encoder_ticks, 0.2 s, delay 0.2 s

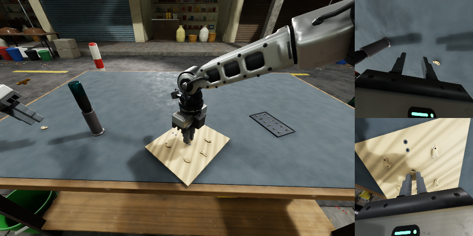R joints 119 5 -129 86 -54 61 12, 458 -18 33, 0 0 -100, 76 -66 0, 13. L joints 73 71 -55 58 -79 97 -16, 466 515 89, 19 -38 -90, 12 92 -37, 42. Torso joints 246. Base. Camera 127 4 373, 79 4 -61, 5 -100 0
3396,2109,580,3025,1431,2742,2182,13,2882,2857,1417,2710,1144,3153,1863,42,246,0,0,2048

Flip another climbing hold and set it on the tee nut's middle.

3396,2109,580,3024,1431,2742,2182,0,2934,2760,1362,2594,911,3037,1780,42,246,0,0,2048
